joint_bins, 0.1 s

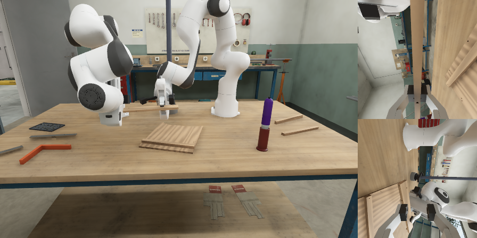R joints 2 48 15 74 10 130 -70, 530 -201 981, -96 0 -28, -28 0 96, 31. L joints 53 18 7 137 -113 66 62, 450 -33 929, 97 0 -25, -25 5 -97, 8. Camera 1343 5 1186, -94 4 -33, 4 100 0

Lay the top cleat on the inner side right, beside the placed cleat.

128 127 128 129 128 127 127 98 122 127 126 125 131 110 118 0
